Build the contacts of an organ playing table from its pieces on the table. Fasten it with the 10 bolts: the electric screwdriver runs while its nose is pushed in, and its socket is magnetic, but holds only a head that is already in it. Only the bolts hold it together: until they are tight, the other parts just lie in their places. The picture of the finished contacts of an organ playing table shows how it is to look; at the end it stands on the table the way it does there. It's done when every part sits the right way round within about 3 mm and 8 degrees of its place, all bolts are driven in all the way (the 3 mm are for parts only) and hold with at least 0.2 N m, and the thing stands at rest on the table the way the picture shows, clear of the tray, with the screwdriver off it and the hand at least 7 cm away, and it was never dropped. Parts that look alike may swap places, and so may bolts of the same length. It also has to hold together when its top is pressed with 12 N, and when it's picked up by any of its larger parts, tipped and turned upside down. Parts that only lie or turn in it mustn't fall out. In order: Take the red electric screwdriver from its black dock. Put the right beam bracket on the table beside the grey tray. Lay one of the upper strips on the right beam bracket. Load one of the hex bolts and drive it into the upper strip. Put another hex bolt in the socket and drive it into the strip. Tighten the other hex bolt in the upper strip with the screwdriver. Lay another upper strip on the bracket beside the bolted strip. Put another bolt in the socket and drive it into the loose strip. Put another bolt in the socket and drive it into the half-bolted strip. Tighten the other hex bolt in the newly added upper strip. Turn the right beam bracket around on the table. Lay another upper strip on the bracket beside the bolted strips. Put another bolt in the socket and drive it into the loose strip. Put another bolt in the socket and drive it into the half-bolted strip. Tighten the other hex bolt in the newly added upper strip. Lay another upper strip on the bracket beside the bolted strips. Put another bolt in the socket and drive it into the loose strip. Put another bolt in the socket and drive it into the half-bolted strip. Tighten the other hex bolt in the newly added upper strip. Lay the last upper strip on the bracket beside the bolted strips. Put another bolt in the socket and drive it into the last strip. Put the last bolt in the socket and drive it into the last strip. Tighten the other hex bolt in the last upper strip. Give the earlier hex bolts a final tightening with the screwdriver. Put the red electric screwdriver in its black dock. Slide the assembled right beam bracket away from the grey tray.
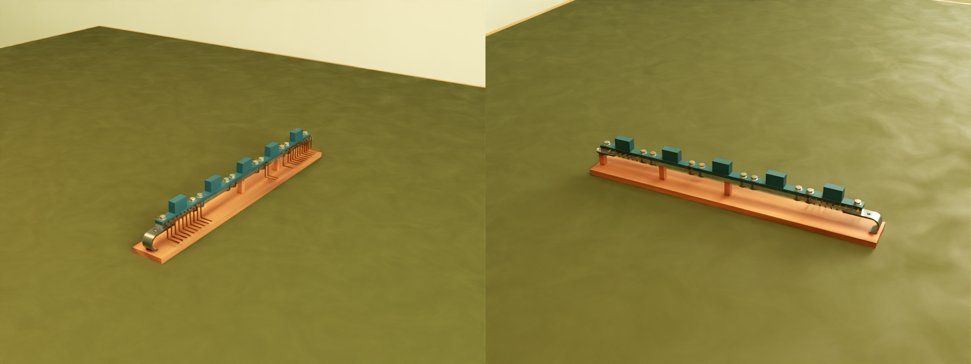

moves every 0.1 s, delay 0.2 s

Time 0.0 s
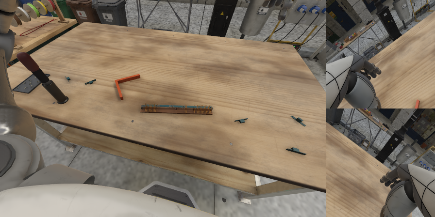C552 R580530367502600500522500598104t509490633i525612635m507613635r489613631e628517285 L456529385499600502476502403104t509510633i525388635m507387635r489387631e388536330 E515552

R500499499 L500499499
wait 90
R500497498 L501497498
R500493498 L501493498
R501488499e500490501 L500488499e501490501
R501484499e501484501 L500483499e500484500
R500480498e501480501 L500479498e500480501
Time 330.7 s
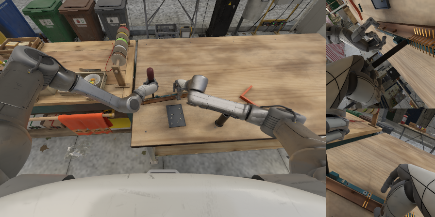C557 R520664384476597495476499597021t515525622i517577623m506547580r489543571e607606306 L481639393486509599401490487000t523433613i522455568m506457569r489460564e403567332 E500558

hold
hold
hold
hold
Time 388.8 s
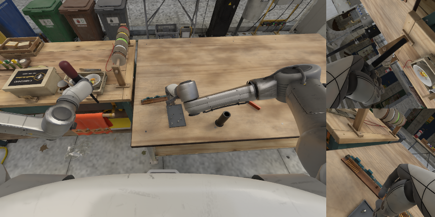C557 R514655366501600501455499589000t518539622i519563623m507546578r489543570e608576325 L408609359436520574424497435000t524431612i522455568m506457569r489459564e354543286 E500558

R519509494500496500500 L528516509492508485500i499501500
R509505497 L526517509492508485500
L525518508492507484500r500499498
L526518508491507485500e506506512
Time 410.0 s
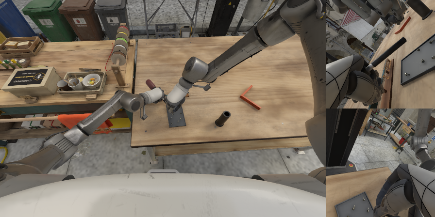C557 R516645343499600500425500434000t519545622i520556624m507548571r489545563e585530339 L500661372521586546419541459000t523432612i522455568m506457569r489459563e402625286 E500558

R500499499
hold
hold
Lr499498499
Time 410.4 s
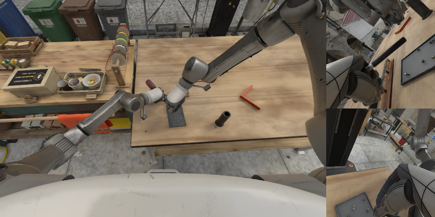C557 R516645343499600500425500434000t519546622i519556624m507548571r489545563e585530339 L500661372521586546419541459000t523432612i522455568m506457569r489460563e402625286 E500558

hold
Lm499497498
hold
R501502499
R502505499
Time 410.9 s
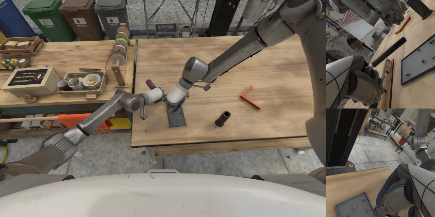C557 R516645343499600500425500434000t519546622i519556624m507548571r489545563e585530339 L500661372521586546419541459000t523432613i522455568m506457569r489459563e402625286 E500558

R503508499 Lr500499498
R504512499e505517500
R503513500 Lr501499498e501499501
R502511501e503517501 L500498499
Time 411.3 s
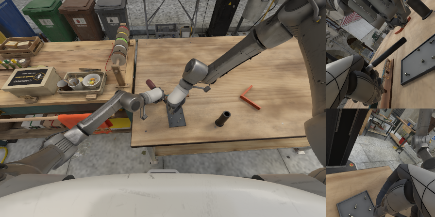C557 R517648343499600500425500434000t519546622i519556624m507548571r489545563e585532340 L500661372521586546419541459000t523432613i522455568m506457569r489459563e402625286 E500558

R499507501 Le501496502
R499505499
R499501499
R500499500
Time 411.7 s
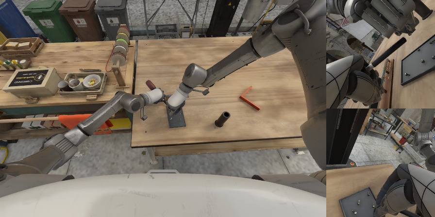C559 R516656338499600500425500434000t519546622i519556624m507548571r489545563e586541334 L499665366521586546419541459000t523432613i522455568m506457569r490459563e400627279 E500558

Li501500500m501497498
hold
hold
Lr499498499
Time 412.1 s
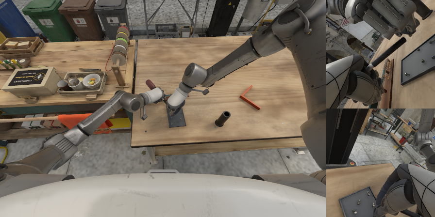C557 R517653344499600500425500434000t519546622i519556624m507548571r489545563e587539340 L500662372521586546419541459000t523432612i523455568m506457569r490459563e402625286 E500558

Li499501500
hold
Lm499497498
hold
hold
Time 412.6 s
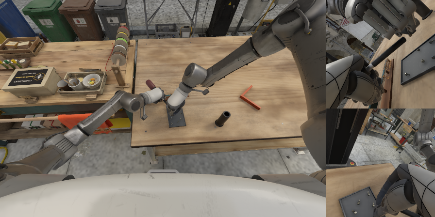C557 R517653344499600500425500434000t519546622i519556624m507548571r489545563e587539340 L500662372521586546419541459000t523432612i522455568m506457569r489459563e402625286 E500558

hold
hold
Lr500499498
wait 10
R500499499500502501500
R499498502500507503500 Lm501497498
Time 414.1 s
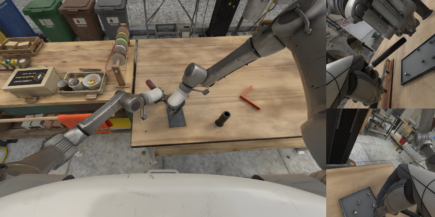C557 R517653344499600500425500434000t519546622i519556624m507548571r489545563e587539340 L500662372521586546419541459000t523432612i522455568m506457569r489459563e402625286 E500558

R498497503500512504500
R498497503499514503500
R497498503497512501500
R497499502498507501500
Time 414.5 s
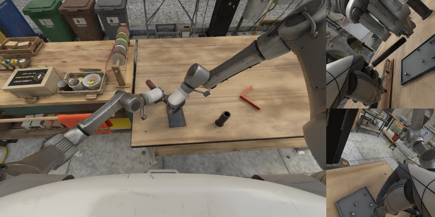C557 R516653345495600500417496444000t519546622i519556624m507548571r489545563e591541338 L500662372521586546419541459000t523432612i522455568m506457569r489459563e402625286 E500558

R497499501
Lm499497498
R499499500t500504498
R499498500t500504498
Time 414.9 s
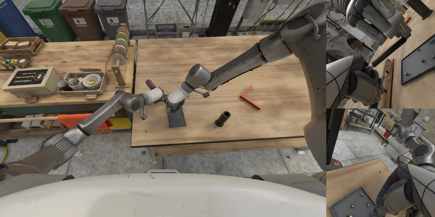C557 R515652346494600498413494452000t519546622i519556624m507548571r489545563e594542338 L500662372521586546419541459000t523432612i522455568m506457569r489459563e402625286 E500558

R498497499
R498498499
hold
R499498499501499500500
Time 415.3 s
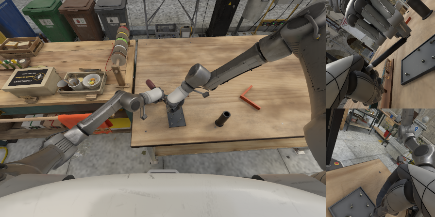C557 R515652346494600498413494452000t519545622i519556624m507548571r489545563e593542338 L500662372521587545419541459000t523432612i522455568m506457569r489459563e401625286 E500558

R499498499501496500500
R499498499503492499500 Lr501498499
R499499500504488499500
R500499500505486499500
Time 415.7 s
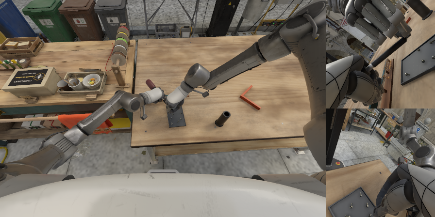C557 R515652346494600499415495448000t519545622i519556624m507548571r489545563e593542338 L500662372521587545419542459000t523432612i522455568m506457569r489459563e401625286 E500558

R500499500505487499500 Lr500499499
R499499501503491499500 Lm501496498
R498498502501496500500
R498498502500501500500
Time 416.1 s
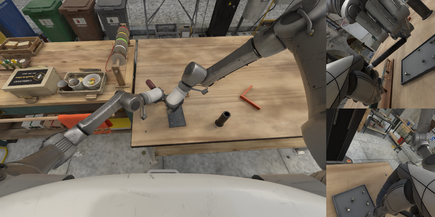C557 R515652347495600505426500433000t519545622i519556624m507548571r489545563e588540339 L500662372521587545419542459000t523432612i522455568m506457569r490459563e401625286 E500558

R498498502500503500500t500504499 Lr499499498
R497498503t500504499
R496498503t500504499 Lm500497497
R496498503t500505498i501495497
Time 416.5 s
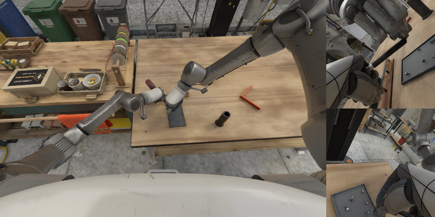C557 R514652347495600505425500434000t519546622i520555623m507548571r489545563e587539340 L500662372521587545419542459000t523432612i522455568m506456569r489459563e401624286 E500558

R497498503t500505498i501494497m500500498r500501499
R497497503t500505498r500501498
R498497503t500505498m500501498
Rt500505498m500501498r500501498 Lm500496498
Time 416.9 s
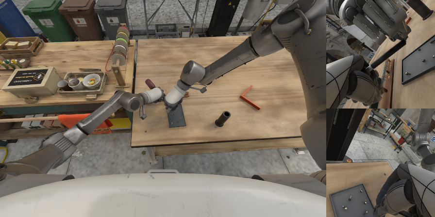C557 R513652348495600504425499434000t519546622i520555623m507548570r489546563e587540340 L500661372522587545419542459000t523432613i522455568m506457569r489459563e401624287 E500558

R498498503t500505498
R497498502t500505498
R498499501t500505498 Lr501498499
R500499499t500505498
R503499497t500505498
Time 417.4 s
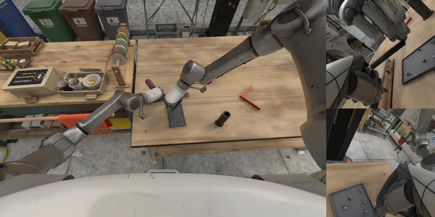C557 R513652348495600504425499434000t519546622i520555623m507549568r489547560e586539340 L500661372522587545419542459000t523432613i522455568m506457569r489459563e401624287 E500558

R504500496t500505498
R504501495t500505498 Lr500499499
R504501494t500505498
R505502493t500505498
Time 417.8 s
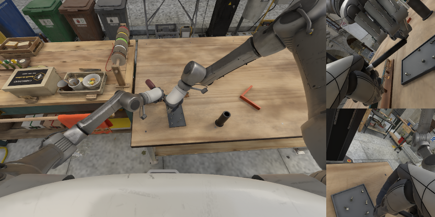C557 R514652347495600505425500434000t519546622i520555623m507549568r489547560e588539339 L500662372522587545419542459000t523432613i522455568m506456569r490459563e401624286 E500558

R505502494t500505498 Lr499499499
R504500495t500505498
R503496496t500505498 Li499500500
R502491496499500500500t500505498
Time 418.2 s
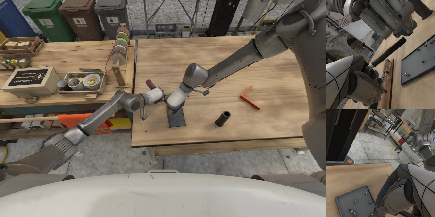C557 R516653345495600505425500434000t519546622i520555623m507549568r489547560e590540339 L500662372521586546419541459000t523432613i522455568m506456569r490459563e402625286 E500558

R499487497498500499500t500505498
R497485498498500498500t500505498
R497486498497500497500t500505498 Lm499497497
R498489498t500505498
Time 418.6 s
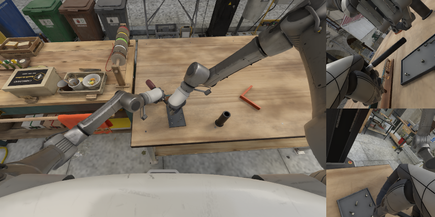C557 R517650344496600504425499434000t519546622i520555623m507549568r489547560e590537339 L500662372521586546419541459000t523432612i522455568m506456569r489459563e402625286 E500558

R499493499499500499500t500505498
Rt500505498 Li501500500
Rt500505498
Rt500505498
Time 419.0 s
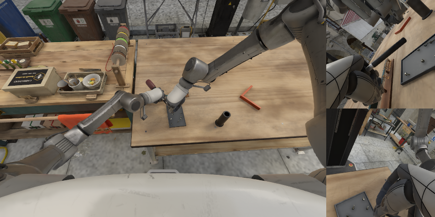C557 R516645343499600501425499434000t519546622i520555623m507549568r489547560e588533339 L500662372521586546419541459000t523432613i522455568m505457569r489459563e402625286 E500558

Rt500505498
Rt500505498 Li500501500m501496498
Rt500505498
Rt500505498
Rt500505498
Rt500505498 Lr500498498
Rt500505498 Li499501500
Rt500505498
Rt500505498
Rt500505498
Rt500505498 Lm499497497
Rt500505498
Rt500505498
Rt500505498
R501500499500503500500t500503499i501496498m500499502r500499501 L499495499
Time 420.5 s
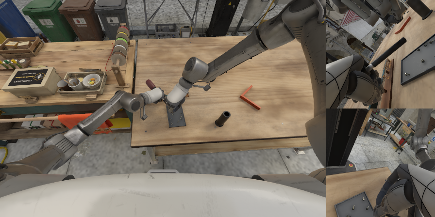C557 R516645343499600501425499434000t519546622i520555623m507549568r489547560e588533339 L500662372521586546419541459000t523432613i522455568m506457569r489459563e402625286 E500558

R502501501500508500500t499498500i500502500m500500502r500498505 L498490498
R505502503500516500500t499493500i499508500m500497508r500496508 L493483498
R509503506500523500500t499492500i499509500m499499507r500497508 L487477499
R511504508500528500500t499494501r500499506 L480477500e481488503
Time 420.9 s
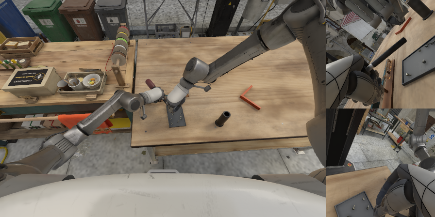C557 R516646344499600500421499438000t519546622i520555623m507548569r489546562e589533339 L500660372521586546419542459000t523432613i522455568m505457569r489459563e401625286 E500558

R512506510501531500500m500500502r500500504 L474481500m501496498
R513507511501531500500m500500502 L469487500e473483499
R514507511501531500500m500500502 L467492499
R513508510501531501500m500500502 L466496499
